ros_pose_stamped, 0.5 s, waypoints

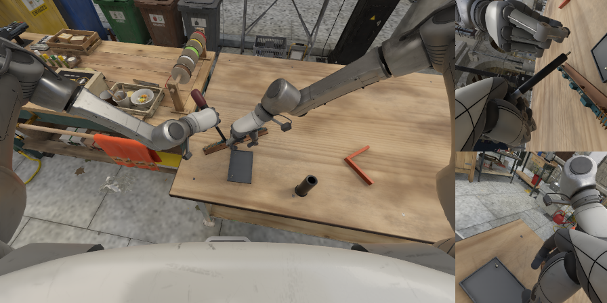R 493 -55 111, -8 -1 -100, -16 99 0, 21, tips 15 25 122, 17 77 123, 6 47 80, -11 43 71. L 610 67 126, 69 2 -72, -32 91 -28, 0, tips 23 -68 112, 22 -45 68, 6 -44 69, -11 -41 63. Base. Head 0 58. Camera 125 0 680, 53 0 -85, 0 -100 0
right_pose: {position: {x: 0.4934, y: -0.0545, z: 0.1113}, orientation: {x: 0.078, y: -0.996, z: 0.002, w: 0.042}}
right_gripper: {position: 0.0209}
right_thumb: {thumb_x: 0.0155, thumb_y: 0.0248, thumb_z: 0.1218}
right_index: {index_x: 0.0174, index_y: 0.0768, index_z: 0.1231}
right_middle: {middle_x: 0.0064, middle_y: 0.0468, middle_z: 0.0798}
right_ring: {ring_x: -0.0105, ring_y: 0.0431, ring_z: 0.0710}
left_pose: {position: {x: 0.6101, y: 0.0674, z: 0.1263}, orientation: {x: -0.203, y: 0.906, z: -0.072, w: 0.364}}
left_gripper: {position: 0.0000}
left_thumb: {thumb_x: 0.0235, thumb_y: -0.0684, thumb_z: 0.1125}
left_index: {index_x: 0.0220, index_y: -0.0453, index_z: 0.0684}
left_middle: {middle_x: 0.0060, middle_y: -0.0436, middle_z: 0.0693}
left_ring: {ring_x: -0.0105, ring_y: -0.0407, ring_z: 0.0634}
base: {forward: 0.0000, left: 0.0000, turn_left: 0.000}
head: {pan: 0.000, tilt: 1.013}

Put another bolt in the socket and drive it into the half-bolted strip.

right_pose: {position: {x: 0.5595, y: -0.0732, z: 0.0959}, orientation: {x: -0.257, y: -0.963, z: -0.024, w: 0.081}}
right_gripper: {position: 0.0208}
right_thumb: {thumb_x: 0.0155, thumb_y: 0.0242, thumb_z: 0.1217}
right_index: {index_x: 0.0175, index_y: 0.0771, index_z: 0.1230}
right_middle: {middle_x: 0.0064, middle_y: 0.0468, middle_z: 0.0800}
right_ring: {ring_x: -0.0106, ring_y: 0.0432, ring_z: 0.0717}
left_pose: {position: {x: 0.6264, y: 0.0745, z: 0.1743}, orientation: {x: -0.103, y: 0.770, z: 0.119, w: 0.618}}
left_thumb: {thumb_x: 0.0244, thumb_y: -0.0709, thumb_z: 0.1108}
left_index: {index_x: 0.0215, index_y: -0.0452, index_z: 0.0673}
left_middle: {middle_x: 0.0059, middle_y: -0.0513, middle_z: 0.0649}
left_ring: {ring_x: -0.0109, ring_y: -0.0427, ring_z: 0.0603}
base: {forward: 0.0000, left: 0.0002, turn_left: 0.000}
